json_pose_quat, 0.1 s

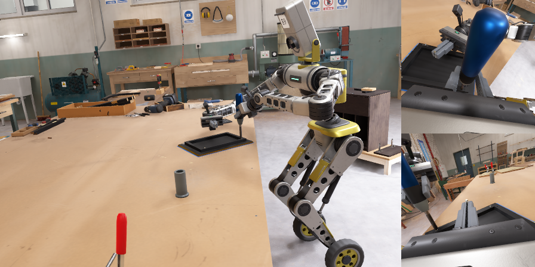R 530 -29 100, 8 100 0, 100 -8 0, 2. L 413 16 144, 25 -82 -52, -96 -29 0, 34. Base. Camera 937 1622 521, -19 -95 -26, -97 22 -8
{"right": {"position": [0.530, -0.029, 0.100], "rotation": [0.478, -0.521, -0.480, -0.519], "gripper": 0.002}, "left": {"position": [0.413, 0.016, 0.144], "rotation": [0.292, 0.700, -0.518, 0.396], "gripper": 0.034}, "base": [0.000, 0.000, 0.000]}

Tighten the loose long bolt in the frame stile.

{"right": {"position": [0.531, -0.029, 0.100], "gripper": 0.004}, "left": {"position": [0.413, 0.015, 0.139], "rotation": [0.291, 0.702, -0.519, 0.392], "gripper": 0.024}}
